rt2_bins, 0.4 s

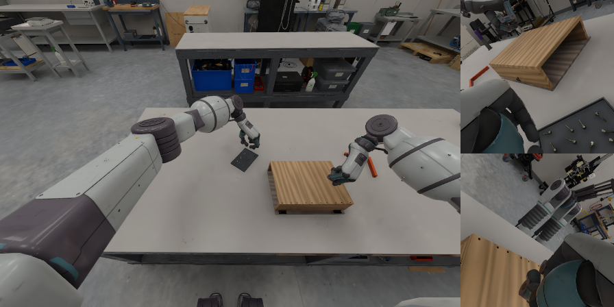R 519 -417 137, 17 37 -91, -88 47 3, 0, tips 47 77 128, 30 53 81, 7 50 80. L 777 -109 52, -3 -4 -100, 52 85 -5, 0, tips 24 -44 133, 27 -72 135, 9 -54 93. Base. Head 0 50. Camera 177 0 708, 64 0 -77, 0 -100 0

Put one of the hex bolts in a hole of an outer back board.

0 127 130 125 128 125 139 255 128 128 128 128 128 128 128 128 128 131 130 126 128 127 126 255 128 128 128 128 128 128 128 128 128 128 128 128 128 128
